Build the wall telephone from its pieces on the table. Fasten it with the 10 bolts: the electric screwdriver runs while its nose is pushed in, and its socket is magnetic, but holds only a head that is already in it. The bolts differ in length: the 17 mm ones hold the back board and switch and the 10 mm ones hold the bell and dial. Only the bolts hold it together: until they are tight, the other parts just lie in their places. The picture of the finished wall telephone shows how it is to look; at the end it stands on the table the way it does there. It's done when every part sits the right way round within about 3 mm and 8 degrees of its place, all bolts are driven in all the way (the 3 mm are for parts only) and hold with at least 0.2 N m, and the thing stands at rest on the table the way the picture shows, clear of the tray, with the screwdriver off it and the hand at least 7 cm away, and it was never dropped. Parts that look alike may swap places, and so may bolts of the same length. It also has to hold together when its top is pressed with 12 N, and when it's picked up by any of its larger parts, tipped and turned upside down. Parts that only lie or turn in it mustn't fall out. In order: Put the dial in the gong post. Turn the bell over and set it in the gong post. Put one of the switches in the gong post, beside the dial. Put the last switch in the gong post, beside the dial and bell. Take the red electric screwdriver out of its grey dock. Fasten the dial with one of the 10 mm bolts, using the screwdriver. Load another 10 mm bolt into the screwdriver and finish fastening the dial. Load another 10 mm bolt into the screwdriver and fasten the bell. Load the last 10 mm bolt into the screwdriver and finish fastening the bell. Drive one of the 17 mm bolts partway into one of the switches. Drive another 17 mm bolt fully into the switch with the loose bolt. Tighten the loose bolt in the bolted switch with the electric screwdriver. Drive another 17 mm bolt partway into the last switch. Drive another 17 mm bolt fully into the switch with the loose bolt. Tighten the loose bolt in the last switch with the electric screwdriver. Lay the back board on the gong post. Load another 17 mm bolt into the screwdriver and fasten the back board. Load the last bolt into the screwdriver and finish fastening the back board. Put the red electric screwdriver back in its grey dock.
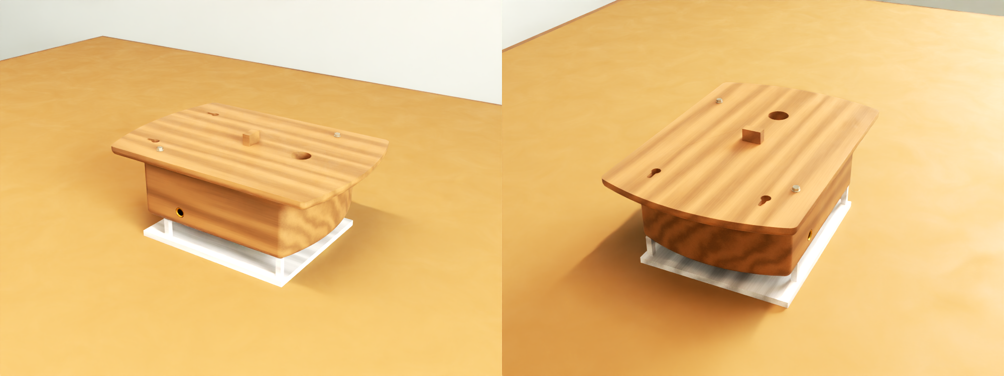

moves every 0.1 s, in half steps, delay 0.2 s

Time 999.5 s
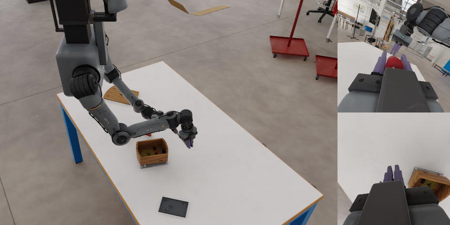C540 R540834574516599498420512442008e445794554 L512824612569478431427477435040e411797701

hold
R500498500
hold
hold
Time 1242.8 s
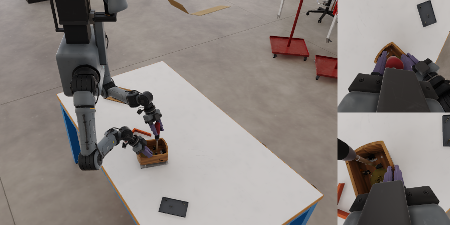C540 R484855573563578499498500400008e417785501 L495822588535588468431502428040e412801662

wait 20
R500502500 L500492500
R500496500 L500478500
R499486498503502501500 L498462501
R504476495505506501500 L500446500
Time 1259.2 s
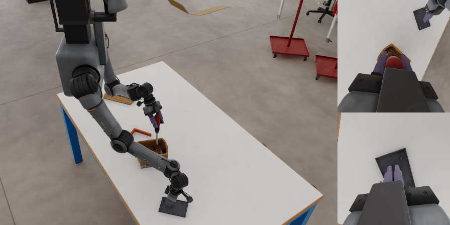C540 R509874503478597508537501593008e450790537 L495808588535588468431502428040e421799664

R501518502
R502510499
hold
hold
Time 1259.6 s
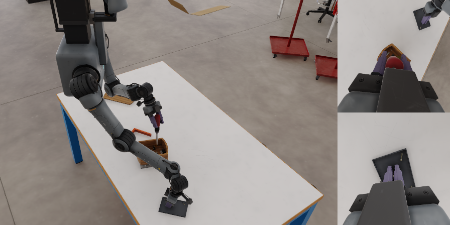C540 R510878504478597508536500593008e452789538 L495808588535588468431502428040e421799664

R500500500
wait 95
R500500500500500500492
hold
hold
hold
hold
hold
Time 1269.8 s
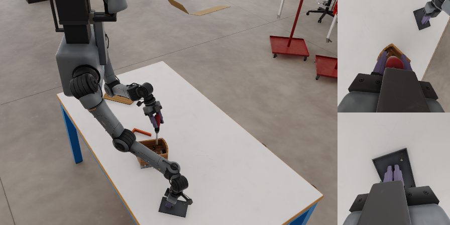C540 R509878503478597508536500593002e452789538 L495808588535588468431502428040e421799664

hold
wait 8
R500494500
R501484502
R501476506499496498500
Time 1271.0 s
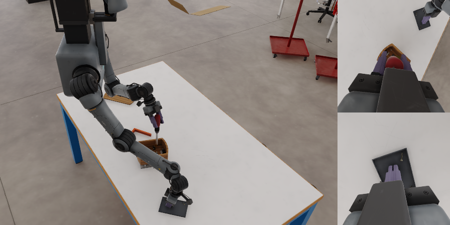C540 R509878504478597508536500593002e452789538 L495808588535588468431502428040e421799664

R504470511499488498500
R508468523497478499500
R516468532498468497500
R520474544497458495500 L505494501497500495500
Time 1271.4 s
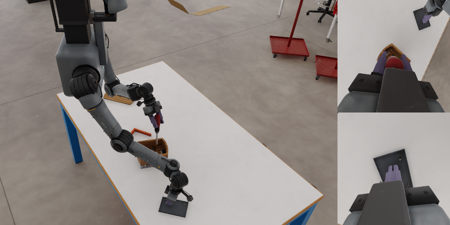C540 R510872505478597506530501596002e447792539 L495808588535588468431502428040e421799664

R522478547497452495500 L511490503495498487500
R522482550497450495500 L517486506490498478500
R523482552497450495500 L524482509484498468500
R523482552496450493500 L528478509479496459500e437510518
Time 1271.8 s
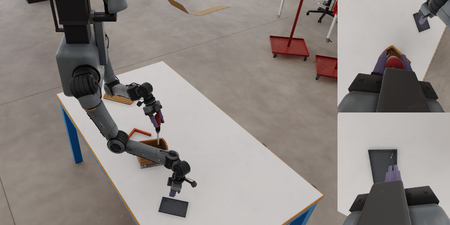C540 R515866515482598496497503600002e442794540 L497806589542584466432504427040e419800667

R524482551498450492500 L535474512476494454500
R523482549499450494500 L535470512475494452500e424506516
R525482552497450495500 L534468515475494452500
R526482557496450493500 L534474520476496454500
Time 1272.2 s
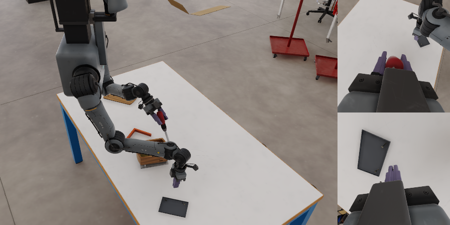C540 R520862526490599488459507591002e439796541 L503802591566561456437513423040e403802671

R523482556496450493500 L529482522475498457500
R522482554496450493500 L520500530474502462500
R525480555498450492500 L511520540472508468500
R526480557499450494500 L506544550471512477500
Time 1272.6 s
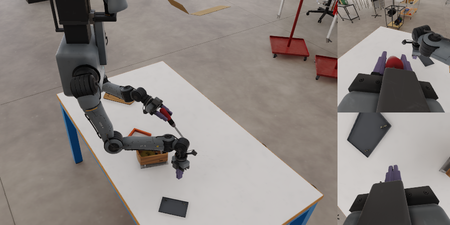C540 R525858538501598482428513568002e437797542 L510797595582526449444518419040e397802681

R526480557497450495500 L501560557472516484500
R526480554496450493500 L499566558472518484500
R527482551496450493500 L498566561470518485500
R527482551496448493500 L497564559471518486500
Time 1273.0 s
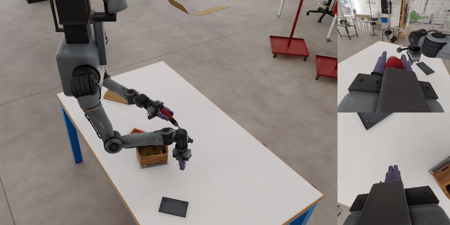C540 R531854551512598482408518535002e437797543 L511808607579500438439510422040e397799696

R525482552497448495500 L498564557473518485500
R525482555499450494500e506498506 L500558548476516486500
R526478557498450492500 L505550536478514490500
R525478555496450493500 L510536517483512491500
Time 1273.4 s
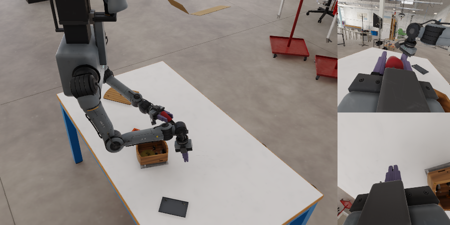C540 R537850563523596487403523495002e438797544 L510823620568478430429502430040e404798700

R526478557497452495500 L514524504489508493500
R522480554497456495500 L515512494
R517484546500462496500 L511504487
R511490531498472497500
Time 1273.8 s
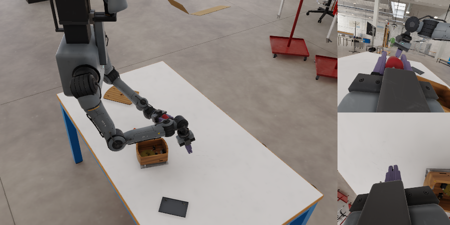C540 R543845576532595494413527459002e441796547 L512831623561466428424499436040e413798696

R509494520499482498500 L501500497
L501500502497500499500
hold
hold
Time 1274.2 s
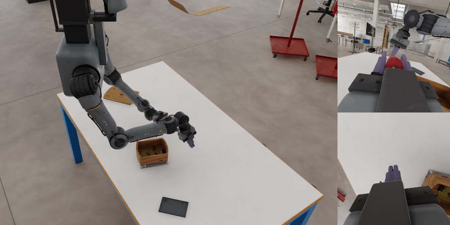C540 R545843582534594500423528443002e443795549 L513831622561466428424498435040e414798695

hold
hold
hold
hold
hold
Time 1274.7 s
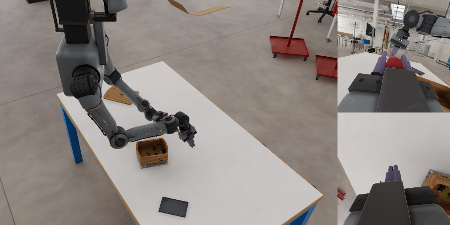C540 R545843582534594500422528444002e442795549 L513831622561465429424498436040e414798695

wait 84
L502498499
L502498496
L505498493
L507498489
L509498488
L508500491
R501498502 L508500493
